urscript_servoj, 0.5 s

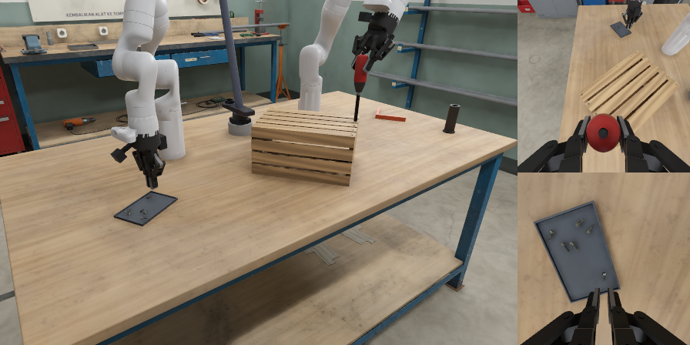R joints -23 27 14 132 -17 22 -27, 317 -498 59, 0 0 -100, -98 -21 0, 11. L joints -16 23 -32 85 -22 69 -95, 501 115 341, -1 -55 -84, -100 2 -1, 37. Camera 1245 -787 534, -73 52 -44, 58 82 0
servoj([-0.3957, 0.4798, 0.2482, 2.2994, -0.3014, 0.3924, -0.4631]) # right
rq_move(222) # right
servoj([-0.2797, 0.4005, -0.5592, 1.4801, -0.3843, 1.2052, -1.6596]) # left
rq_move(145) # left

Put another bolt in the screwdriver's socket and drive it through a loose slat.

servoj([-0.2868, 0.4060, -0.5616, 1.4978, -0.3925, 1.1870, -1.6443]) # left
rq_move(174) # left
